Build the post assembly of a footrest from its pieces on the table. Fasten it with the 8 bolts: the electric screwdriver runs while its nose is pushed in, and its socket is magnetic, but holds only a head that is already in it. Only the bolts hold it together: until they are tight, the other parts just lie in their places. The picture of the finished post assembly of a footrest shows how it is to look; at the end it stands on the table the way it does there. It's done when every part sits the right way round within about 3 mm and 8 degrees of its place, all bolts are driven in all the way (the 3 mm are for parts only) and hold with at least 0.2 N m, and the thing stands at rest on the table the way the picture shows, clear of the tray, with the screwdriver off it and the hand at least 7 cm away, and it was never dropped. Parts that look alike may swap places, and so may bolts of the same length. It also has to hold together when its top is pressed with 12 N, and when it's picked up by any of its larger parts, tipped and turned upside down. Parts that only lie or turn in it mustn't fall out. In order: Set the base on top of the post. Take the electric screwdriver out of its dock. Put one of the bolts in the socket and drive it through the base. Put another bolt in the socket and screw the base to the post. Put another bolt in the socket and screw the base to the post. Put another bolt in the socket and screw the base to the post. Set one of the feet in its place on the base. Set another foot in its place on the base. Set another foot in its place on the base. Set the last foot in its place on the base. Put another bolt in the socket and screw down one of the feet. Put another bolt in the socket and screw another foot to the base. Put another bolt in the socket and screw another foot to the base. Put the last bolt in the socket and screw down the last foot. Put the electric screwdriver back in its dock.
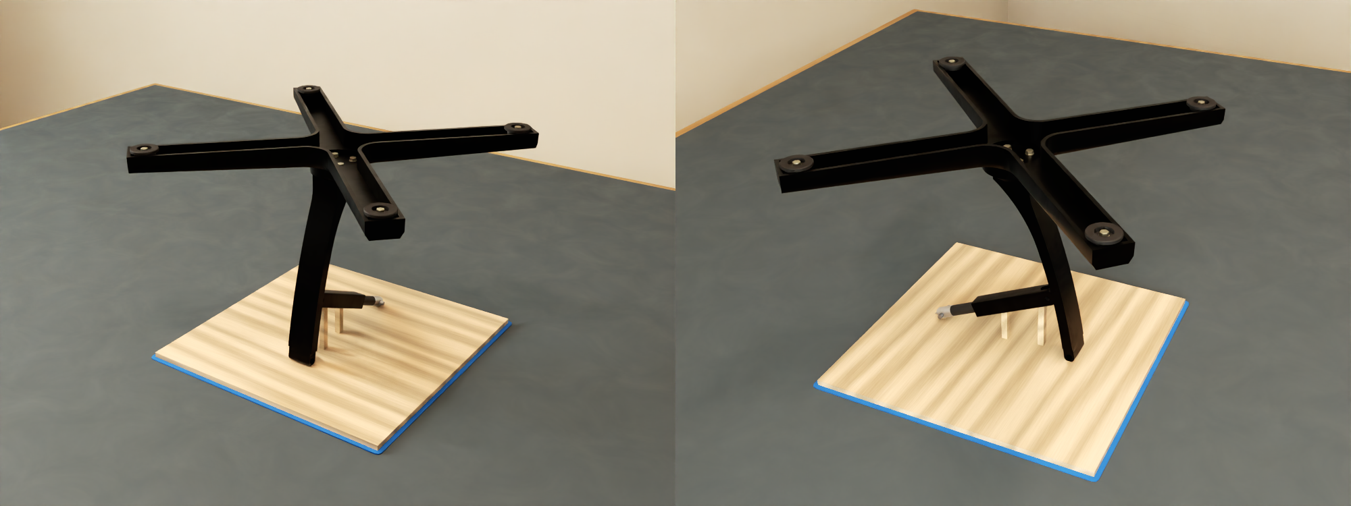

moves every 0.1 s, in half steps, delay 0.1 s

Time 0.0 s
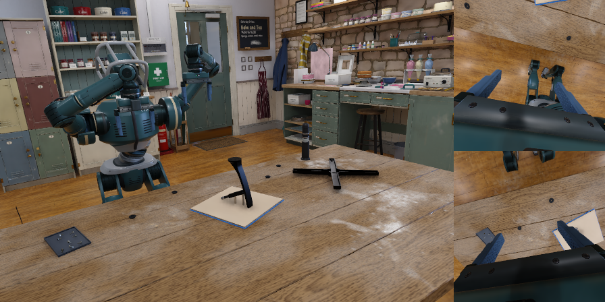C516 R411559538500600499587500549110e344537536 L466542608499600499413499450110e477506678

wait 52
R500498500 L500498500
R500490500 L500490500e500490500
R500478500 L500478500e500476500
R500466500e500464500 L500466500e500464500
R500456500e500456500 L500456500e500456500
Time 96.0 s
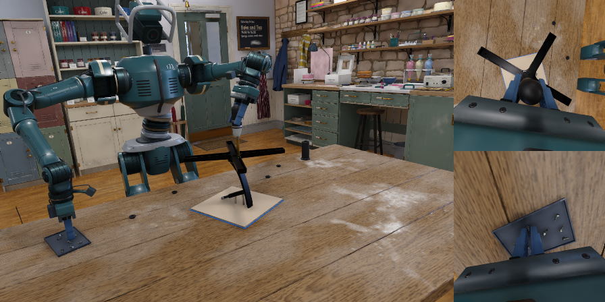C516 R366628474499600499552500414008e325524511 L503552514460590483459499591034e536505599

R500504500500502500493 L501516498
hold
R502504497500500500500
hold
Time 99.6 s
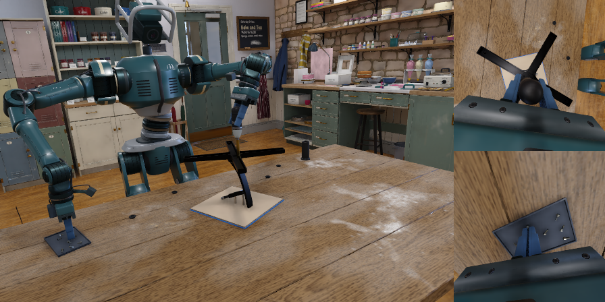C516 R366628474499600500551500414002e325524511 L503553514460590482459499591034e536505599

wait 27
R501502498
R501496498 L499508497
R504486501501500498500 L499502497
R515466506507500490500 L500494500
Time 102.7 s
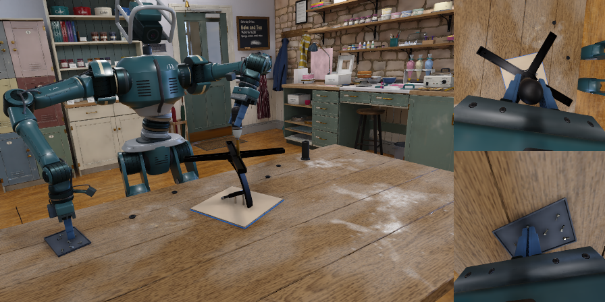C516 R366627474499600500552500414002e325523512 L503553514460590483459499591034e536505599

R525450512511500483500 L500482500
R537436523518498474500 L498466499
R549430531521498466500 L494446498
R562434537523498463500 L477448499
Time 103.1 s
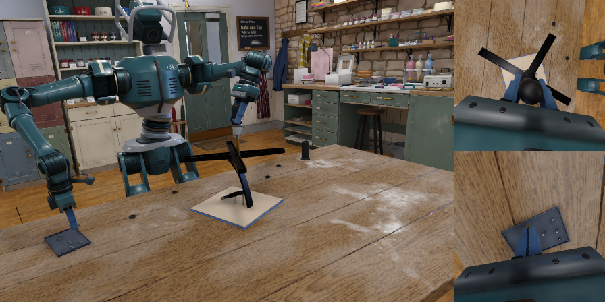C516 R372616477514599509552501415002e319520515 L503548514460590482459500591034e536502599

R571442541525498464500 L456458497
R577450547525498464500 L430472496
R577454547525500464500 L411482495
R575456549524500465500 L401488496
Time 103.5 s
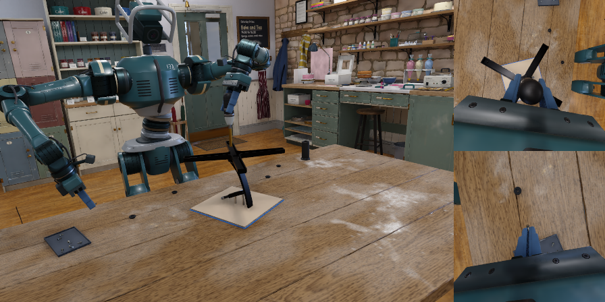C516 R387604486538589525553501415002e318520517 L492540513460590483459499591034e533499595

R577454547522498464500e506502495 L401490496500502500500
R577454547522498464500 L403492497
R576454545522498464500 L403490497
R575454546524498465500 L401488493
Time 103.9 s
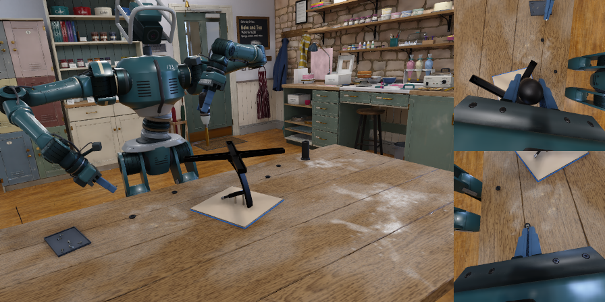C516 R403595496558571539554501416002e319522515 L472538513460590483460499592034e527496587

R572454547525500464500 L401490493e457474456
R572452544522500464500 L402490494
R572452544522498464500 L404490495
R570452543523498467500 L406492496
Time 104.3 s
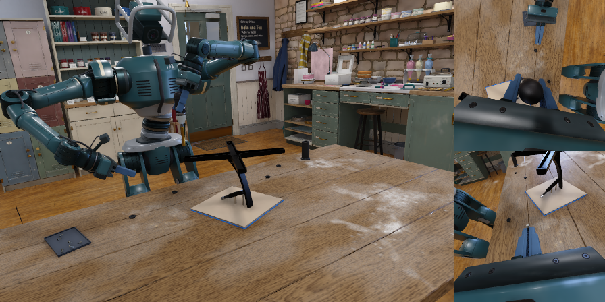C516 R418585505573547549555501417002e323526513 L451537511460590483460499592034e518491578

R565456537521500469500 L414496495
R549466528515500474500 L427502496
R530478520510500482500 L443506498
R515488510 L462508499
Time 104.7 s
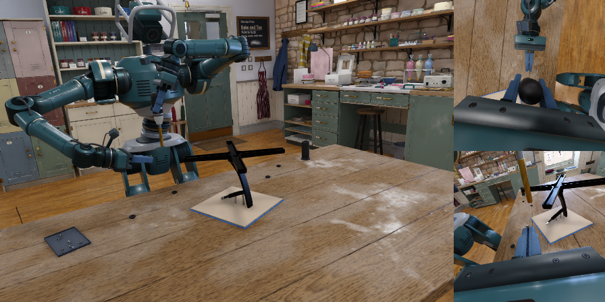C516 R430577512580524555556500417002e327531512 L434537510460590483460499592034e508489572

L477506499
L490502500
L497500501
hold
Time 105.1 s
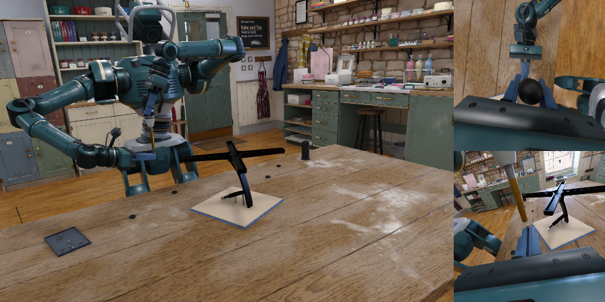C516 R431576513581522555556500417002e327531512 L430538510460590483460499592034e506489570

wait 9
L500500500
L501506498
L502510497
R500498500 L502510497
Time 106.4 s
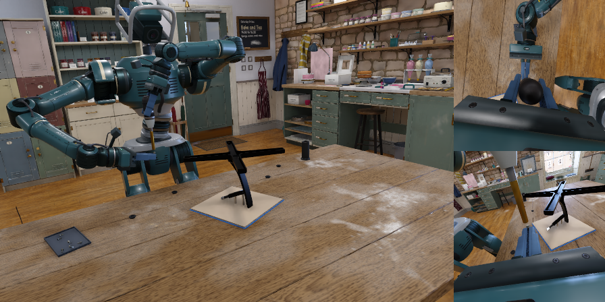C516 R431576513581522555556500417002e327531512 L430539510460590483460499592034e507490570

L501508498
L500506500
hold
L500502500
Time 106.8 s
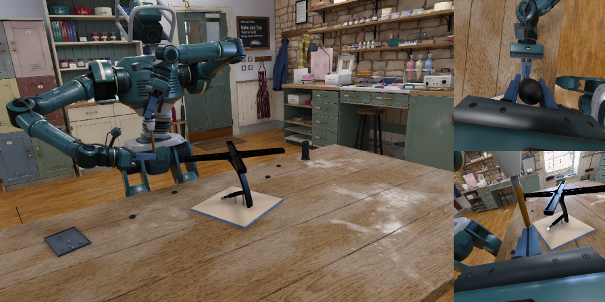C516 R431576513581523555556500417002e327531512 L430541509460590483460499592034e507490570

hold
L500502500
hold
hold
hold
hold
R500498500
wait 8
L499500502
L498500503
hold
L498500503
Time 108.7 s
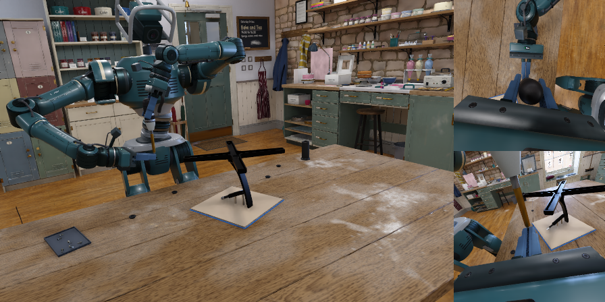C516 R431576513580522555556500417002e327531512 L430541510460590483460499592034e507490570

L499500502
L500500500502502501500
L500500500502520501500
L499500504500542500500
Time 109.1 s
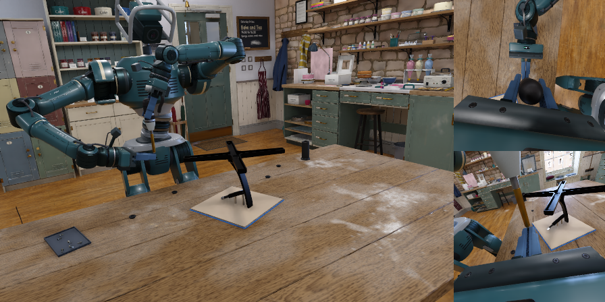C516 R431576513581523555556500417002e327531512 L430541510459590486465499594034e506491569

L498500506500552500500
L498500506500554500500
L498500506500554500500
L500500507500556500500
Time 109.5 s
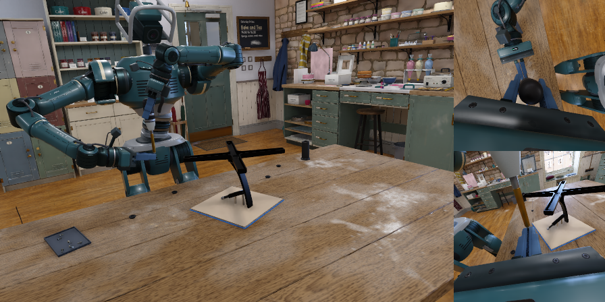C516 R431576513581523555556500417002e327531512 L429541511457590502503499600034e503497566

L501500506500556500500
L501500506500556500500
L501500506500554500500
L503500507500554500500
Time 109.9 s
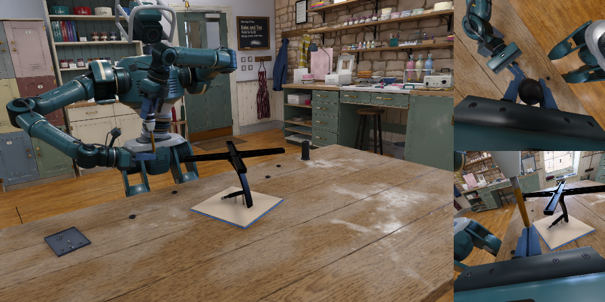C516 R431576513581522555556500417002e327531512 L429541512461590519542499591034e496500562

L503500507500554500500
L504500505500554500500
L504498505500556500500
L504498505500552500500
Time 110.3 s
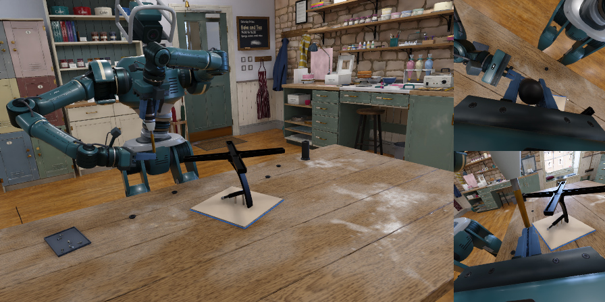C516 R431576513581522555556500417001e327531512 L429541513471590532574500567034e487501559

L502498504500534500500
L502498501
hold
hold
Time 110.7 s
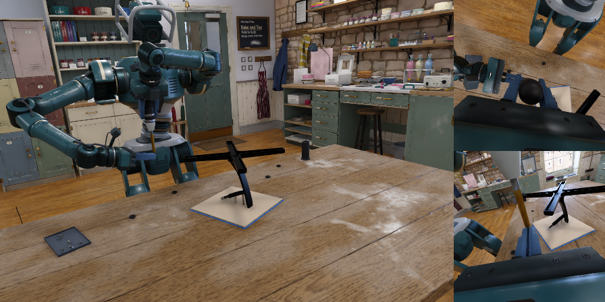C516 R431576513581522555556500417002e327531512 L429541514476590536583500556034e483501558

hold
hold
L500498500
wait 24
R500500500500500500514
R500500500500500500507
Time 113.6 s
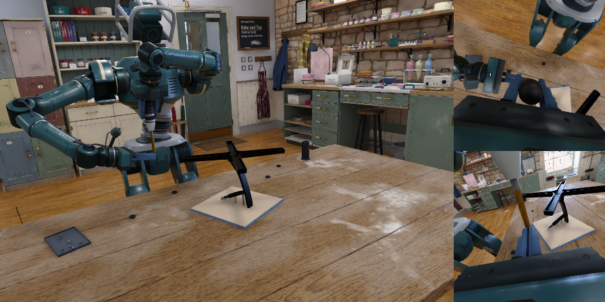C516 R431576513581522555556500417003e327531512 L429541514476590536583500556034e483501558

hold
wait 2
R497502498 L504496501
R487502494 L512492501500498500500
R472508481497500505500 L532490503500488500500
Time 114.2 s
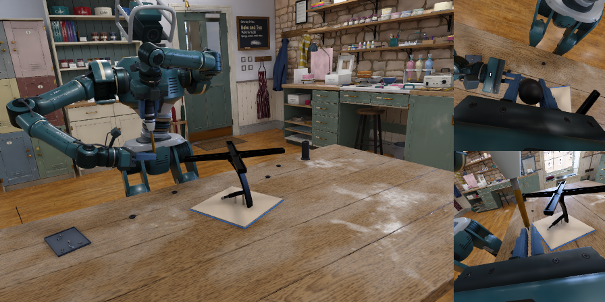C516 R431576513581522555556500417008e326531512 L430541514476590536583500556034e484500558

R458516466492500512500 L554490506500476500500
R448528455487504523500 L576492506499462502500
R443540449480510533500e477466509 L588494506499452502500
R439548444476516539500 L596496505500446500500
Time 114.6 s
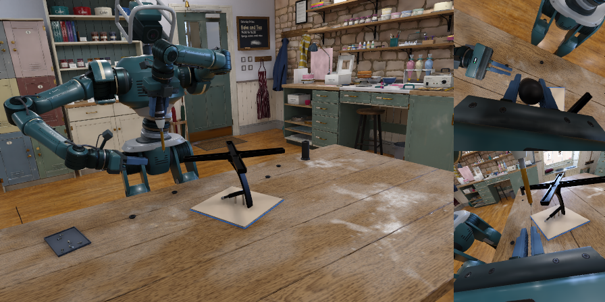C516 R422580505578535551555501416008e322527514 L442539514469590530570500572034e501500564

R439550444475522544500 L598498506502446501500
R439554444477524547500 L598500506502446501500
R438552441477526547500 L598498506500446500500
R438548441480526547500 L599498504501448498500
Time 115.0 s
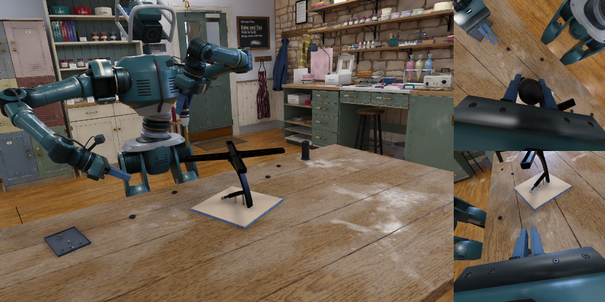C516 R409591493568566531541501409008e318521517 L463539515459590516536500593034e520501577

R433546442483528549500 L600498503501448498500
R431548441485528550500 L600498503500446500500
R432548444488528550500 L600498505500446500500
R431546445489526551500e525486478 L590502506500452500500
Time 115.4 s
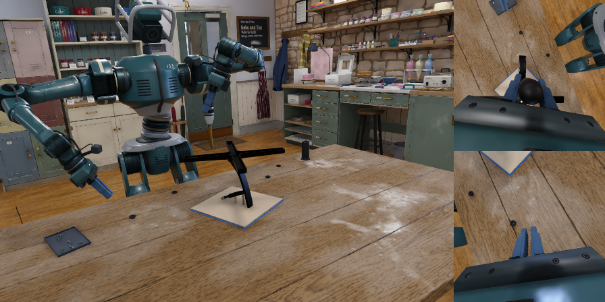C516 R395601481545588511521501402008e318518516 L484539516456590499498500600034e531501591

R431544445492526550500 L577508504500460500500
R434548448495528550500 L552520502500472500500
R439554454498528545500 L528528502500484500500
R450558463499526533500 L508532503
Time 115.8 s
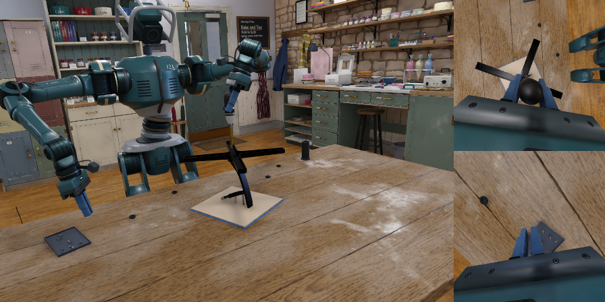C516 R382611470513599501501501400008e327518510 L499542517458590488473499596034e536503598

R461558471500522522500 L502526501
R475550483499516512500 L500516500
R488536492499508504500 L500510500
R495522497 L500506500
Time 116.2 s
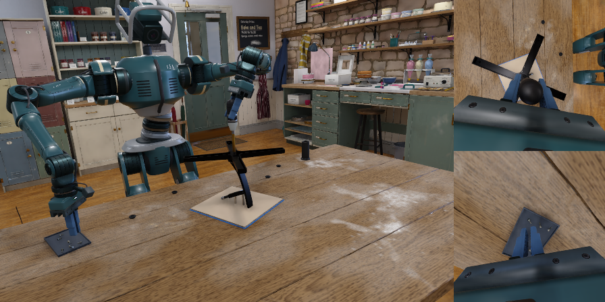C516 R375622465499600500487500401008e333522507 L499547517458590488471499596034e536505599

R499512497 L499504502
R500506500
R502504501
hold
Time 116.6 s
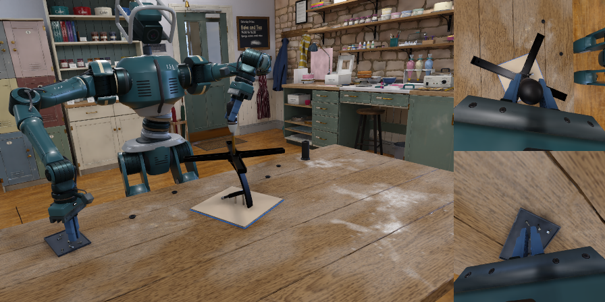C516 R374624465499600500487500401008e334523507 L499549517458590488471499596034e536505599

R500502500500502500500
hold
hold
R500498500
